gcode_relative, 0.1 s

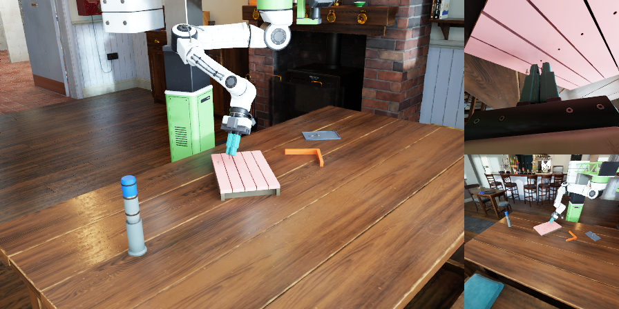R 330 -440 74, -1 -51 -86, 100 -2 0, 6. Base. Camera 962 -1735 625, -41 84 -36, 90 42 -3

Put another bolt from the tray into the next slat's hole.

G91 G1 X-0.9 Y-0.1 Z-1.1 A0.0 B0.0 C0.0 S0.1
